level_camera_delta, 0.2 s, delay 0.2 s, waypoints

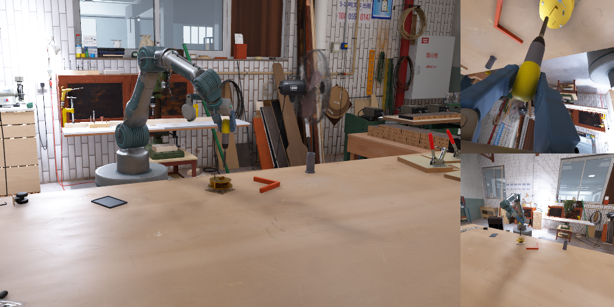R -26 276 1731, 21 75 62, -95 2 30, 33. Base. Camera 534, 0 22 98, 100 -1 0

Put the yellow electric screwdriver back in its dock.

R578481560497517500467 B500500500
